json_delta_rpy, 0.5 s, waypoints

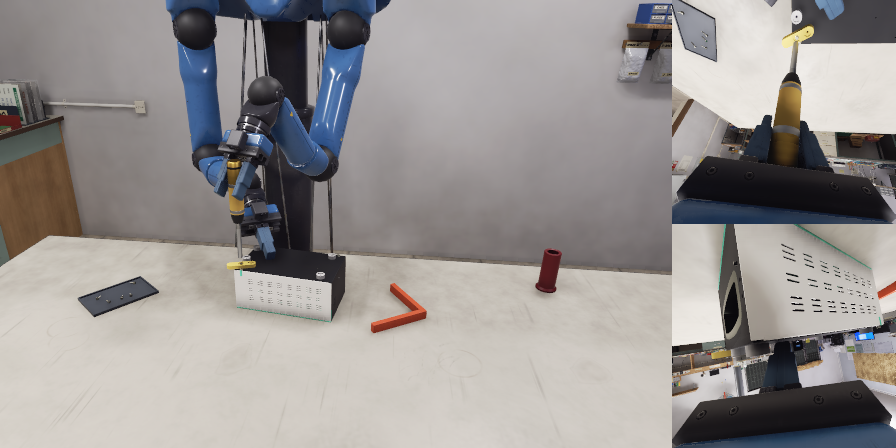R 534 89 114, 78 45 -44, -50 87 0, 0. L 595 29 276, 60 -22 -77, 34 94 0, 34. Base. Camera 1505 341 609, -91 -10 -39, -11 99 1

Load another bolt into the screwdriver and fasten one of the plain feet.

{"right": {"position": {"x": -9.2, "y": -32.4, "z": 28.3}, "rotation": {"roll": 6.1, "pitch": 6.0, "yaw": -6.9}, "grip": 0.16}, "left": {"position": {"x": 1.2, "y": 0.5, "z": 0.0}, "rotation": {"roll": -0.2, "pitch": 0.2, "yaw": 0.0}, "grip": 0.26}, "base": {"forward": -0.1, "left": -0.2, "turn_left": 0.0}}
